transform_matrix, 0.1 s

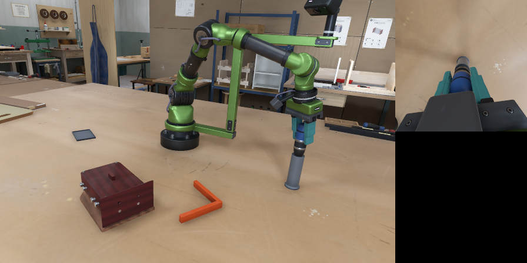R 114 491 173, -17 14 -97, 64 77 0, 36. Camera 928 512 450, -85 -39 -35, -44 90 5
matrix: -0.747 0.642 -0.174 0.114 0.626 0.767 0.141 0.491 0.224 -0.003 -0.975 0.173; gripper: 0.036

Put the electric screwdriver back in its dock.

matrix: -0.747 0.643 -0.168 0.116 0.628 0.766 0.140 0.491 0.218 -0.001 -0.976 0.172; gripper: 0.054
